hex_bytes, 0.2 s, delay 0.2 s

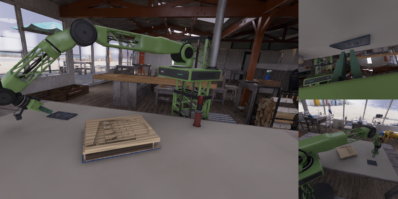R -562 333 817, 41 61 67, -88 10 46, 12. Base. Camera 379, 1 26 96, 100 -5 0

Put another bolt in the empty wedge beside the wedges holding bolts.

8088A180D82E7AB884E26800800800
